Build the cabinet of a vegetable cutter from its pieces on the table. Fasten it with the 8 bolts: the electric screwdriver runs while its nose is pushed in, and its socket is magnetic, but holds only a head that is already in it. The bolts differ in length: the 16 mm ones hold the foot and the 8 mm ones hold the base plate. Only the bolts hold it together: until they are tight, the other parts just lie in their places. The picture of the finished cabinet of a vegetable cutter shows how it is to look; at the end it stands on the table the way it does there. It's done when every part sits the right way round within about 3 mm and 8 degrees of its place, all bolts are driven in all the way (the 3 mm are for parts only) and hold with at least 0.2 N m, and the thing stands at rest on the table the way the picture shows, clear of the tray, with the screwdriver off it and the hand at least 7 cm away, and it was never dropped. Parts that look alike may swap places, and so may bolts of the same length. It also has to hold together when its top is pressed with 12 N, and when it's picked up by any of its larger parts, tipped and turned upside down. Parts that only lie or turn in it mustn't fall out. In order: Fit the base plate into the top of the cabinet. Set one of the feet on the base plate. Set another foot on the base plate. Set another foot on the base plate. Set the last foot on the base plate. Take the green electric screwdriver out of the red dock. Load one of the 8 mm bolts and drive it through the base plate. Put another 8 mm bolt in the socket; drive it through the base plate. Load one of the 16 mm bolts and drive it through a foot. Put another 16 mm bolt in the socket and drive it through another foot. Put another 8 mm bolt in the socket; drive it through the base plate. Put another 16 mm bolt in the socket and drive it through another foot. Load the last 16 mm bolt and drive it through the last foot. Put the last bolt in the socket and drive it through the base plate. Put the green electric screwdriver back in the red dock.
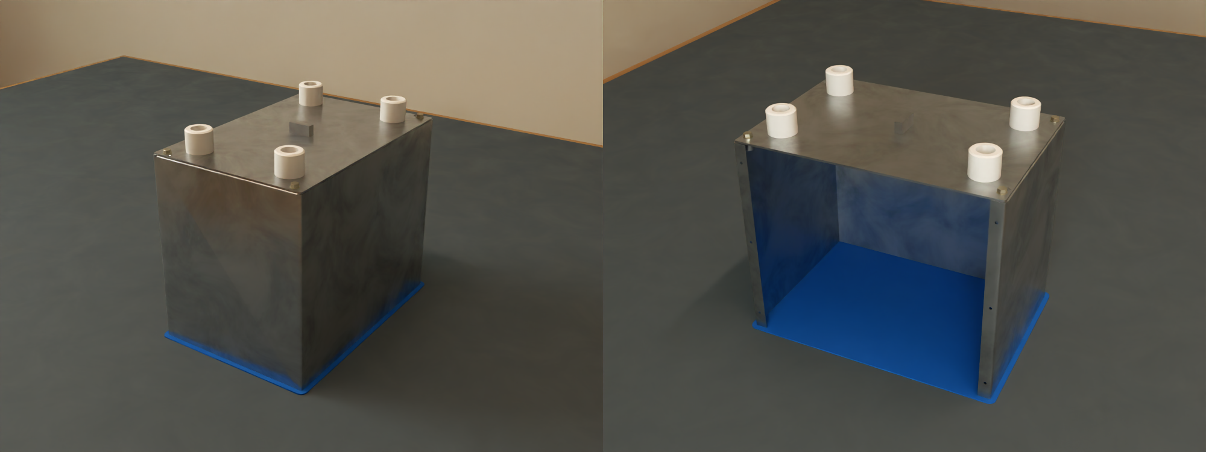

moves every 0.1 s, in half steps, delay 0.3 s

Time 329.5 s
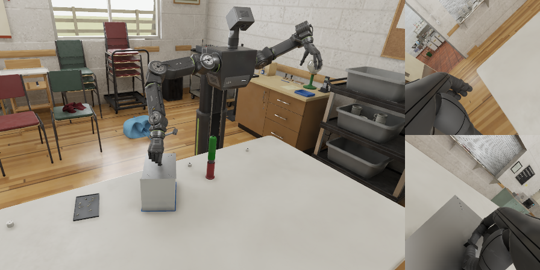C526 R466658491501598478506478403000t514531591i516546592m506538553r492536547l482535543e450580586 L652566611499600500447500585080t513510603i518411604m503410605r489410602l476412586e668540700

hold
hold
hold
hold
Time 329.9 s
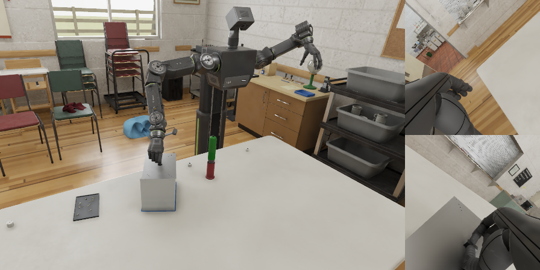C526 R466657491502597475506475403000t514531591i516546592m506538553r492536547l482535543e450580586 L651566611500600500447500585080t513510603i518411604m503410605r489410602l476412586e668540700

R499496501
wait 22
R499498501500500500500
R497498500504500501500
R497498500510500501500
R499498501511500500500
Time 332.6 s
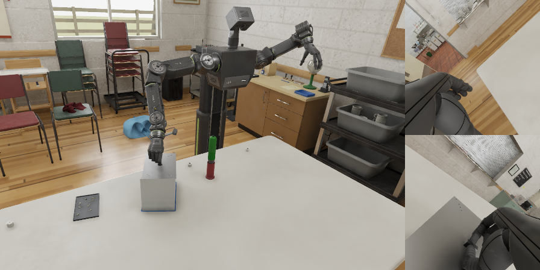C526 R466657491502597475506475403000t514531591i516546592m506538553r492536547l482535543e450580586 L651566611500600500447500585080t513510603i518411604m503410605r489410602l476412586e668540700

hold
R497498503500500500500
R497498503493500499500
R497496503487500499500
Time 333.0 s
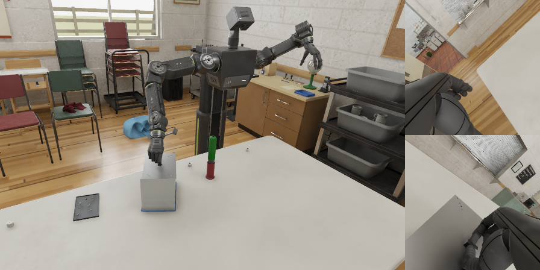C526 R466657491501598480506480402000t514531591i516546591m506538553r492536547l482535543e450580586 L652566611500600500447500585080t513510603i518411604m503410605r489410602l476412586e668540700

R497496503487498499500
R497496503490498499500
hold
R500498503503500500500
